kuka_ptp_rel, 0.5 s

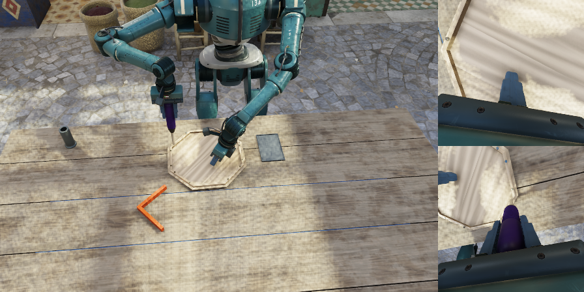R joints 68 65 -69 115 -98 95 49, 403 -289 188, 0 0 -100, -1 -100 0, 33. L joints 73 -11 -108 40 -72 52 -76, 515 -134 24, -2 -37 -93, -87 47 -17, 0. Torso joints 408. Base. Camera 1358 -194 1064, -66 6 -75, 9 100 0

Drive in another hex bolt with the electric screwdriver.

R: PTP_REL {A1 4.61, A2 -0.77, A3 0.46, A4 8.67, A5 4.93, A6 4.19, A7 9.83}
R: GRIP(0.0)
L: PTP_REL {A1 0.16, A2 0.17, A3 -0.02, A4 0.40, A5 -0.04, A6 -0.04, A7 0.23}
